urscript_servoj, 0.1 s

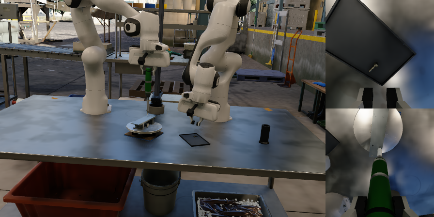R joints 91 -19 -40 139 -14 57 76, 350 -16 1061, -1 0 -100, -26 -96 1, 30. L joints -28 8 46 163 0 8 -188, 401 225 838, 2 -11 -99, -43 -90 9, 16. Camera 1883 150 1309, -96 -6 -27, -7 100 4
servoj([1.5968, -0.3293, -0.7000, 2.4246, -0.2402, 0.9940, 1.3217]) # right
rq_move(160) # right
servoj([-0.4937, 0.1423, 0.8046, 2.8518, -0.0004, 0.1371, -3.2753]) # left
rq_move(204) # left

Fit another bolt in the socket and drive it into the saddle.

servoj([1.5968, -0.3305, -0.6996, 2.4231, -0.2400, 0.9964, 1.3215]) # right
rq_move(254) # right
servoj([-0.2895, 0.1709, 0.5468, 2.8312, -0.3348, 0.1388, -3.2562]) # left
rq_move(191) # left
